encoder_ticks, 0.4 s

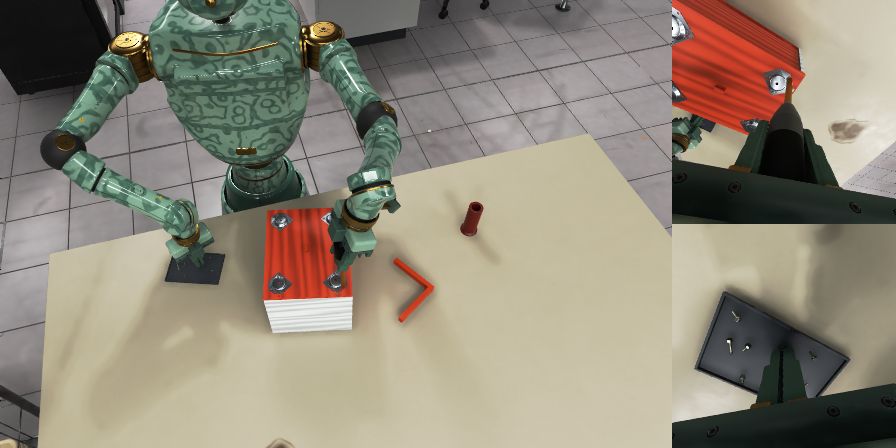R joints 97 27 -124 100 -117 66 -155, 447 -141 15, 0 0 -100, -56 83 0, 2. L joints 97 23 -52 45 124 -132 -7, 655 238 324, 8 -28 -96, 97 25 0, 36. Torso joints 296. Base. Camera 1204 206 1219, -58 3 -82, 7 100 -2
3149,2358,637,3189,713,2797,280,2,3148,2310,1456,2560,3456,551,1965,36,296,0,0,2048

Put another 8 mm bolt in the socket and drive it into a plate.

3149,2358,638,3187,714,2797,278,3,3143,2309,1458,2556,3451,557,1959,26,296,0,0,2048
